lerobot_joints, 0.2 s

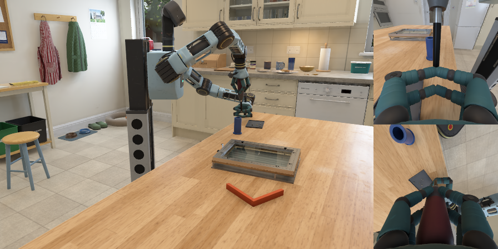R joints 125 -3 -117 82 -50 59 119, 448 117 211, 9 19 -98, -66 75 9, 7, tips 19 -11 129, 19 12 129, -19 10 128, -19 -11 129. L joints 41 33 -44 56 123 -98 -14, 460 139 62, -36 -90 -24, -93 37 0, 0, tips 19 5 108, 19 -4 108, -19 -5 108, -19 5 108. Torso joints 636. Base. Camera 198 -1501 485, -4 96 -28, 100 3 -1
{"right_j1.pos": 124.6, "right_j2.pos": -3.4, "right_j3.pos": -117.3, "right_j4.pos": 81.6, "right_j5.pos": -50.4, "right_j6.pos": 58.8, "right_j7.pos": 119.0, "right_grip.pos": 6, "right_thumb_x.pos": 18.8, "right_thumb_y.pos": -11.3, "right_thumb_z.pos": 129.3, "right_index_x.pos": 18.6, "right_index_y.pos": 11.7, "right_index_z.pos": 128.6, "right_middle_x.pos": -18.6, "right_middle_y.pos": 10.2, "right_middle_z.pos": 128.4, "right_ring_x.pos": -18.6, "right_ring_y.pos": -11.1, "right_ring_z.pos": 129.3, "left_j1.pos": 41.0, "left_j2.pos": 32.7, "left_j3.pos": -43.6, "left_j4.pos": 55.7, "left_j5.pos": 123.5, "left_j6.pos": -98.2, "left_j7.pos": -14.4, "left_grip.pos": 0, "left_thumb_x.pos": 18.6, "left_thumb_y.pos": 4.7, "left_thumb_z.pos": 108.4, "left_index_x.pos": 18.6, "left_index_y.pos": -3.9, "left_index_z.pos": 108.3, "left_middle_x.pos": -18.6, "left_middle_y.pos": -4.9, "left_middle_z.pos": 108.3, "left_ring_x.pos": -18.6, "left_ring_y.pos": 4.7, "left_ring_z.pos": 108.3, "t1.pos": 635.6, "forward.pos": 0.0, "left.pos": 0.0, "turn_left.pos": 0.0}

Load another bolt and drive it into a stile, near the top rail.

{"right_j1.pos": 124.6, "right_j2.pos": -3.4, "right_j3.pos": -117.3, "right_j4.pos": 81.6, "right_j5.pos": -50.3, "right_j6.pos": 58.9, "right_j7.pos": 118.8, "right_grip.pos": 0, "right_thumb_x.pos": 16.9, "right_thumb_y.pos": -0.7, "right_thumb_z.pos": 124.2, "right_index_x.pos": 21.6, "right_index_y.pos": -8.3, "right_index_z.pos": 117.7, "right_middle_x.pos": -15.6, "right_middle_y.pos": -4.8, "right_middle_z.pos": 121.4, "right_ring_x.pos": -15.6, "right_ring_y.pos": 8.9, "right_ring_z.pos": 119.3, "left_j1.pos": 41.0, "left_j2.pos": 32.7, "left_j3.pos": -43.6, "left_j4.pos": 55.8, "left_j5.pos": 123.5, "left_j6.pos": -98.2, "left_j7.pos": -14.3, "left_grip.pos": 0, "left_thumb_x.pos": 18.6, "left_thumb_y.pos": 1.7, "left_thumb_z.pos": 103.4, "left_index_x.pos": 18.6, "left_index_y.pos": 2.6, "left_index_z.pos": 100.3, "left_middle_x.pos": -18.6, "left_middle_y.pos": 2.6, "left_middle_z.pos": 100.3, "left_ring_x.pos": -18.6, "left_ring_y.pos": -2.7, "left_ring_z.pos": 100.3, "t1.pos": 635.7, "forward.pos": 0.0, "left.pos": 0.0, "turn_left.pos": 0.0}
